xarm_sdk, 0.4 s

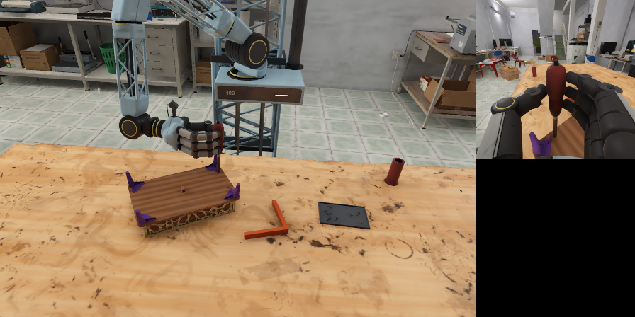R 504 -69 200, 17 98 -2, 98 -17 -3, 29, tips 0 -27 175, 30 25 177, 0 26 177, -30 24 178. Camera 1359 60 702, -83 -6 -56, -8 100 2
arm.set_servo_cartesian([503.9, -69.3, 199.8, -117.8, -87.8, 17.7])
arm.set_gripper_position(162)
arm.move_thumb(0.0, -26.5, 175.2)
arm.move_index(30.3, 24.8, 177.3)
arm.move_middle(0.0, 25.8, 177.4)
arm.move_ring(-30.3, 24.1, 177.6)

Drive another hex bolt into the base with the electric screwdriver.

arm.set_servo_cartesian([503.9, -69.4, 197.2, -118.6, -87.7, 18.6])
arm.set_gripper_position(77)
arm.move_thumb(0.0, -8.0, 168.6)
arm.move_index(30.3, 13.3, 173.5)
arm.move_middle(0.0, 15.4, 174.3)
arm.move_ring(-30.3, 13.5, 173.8)
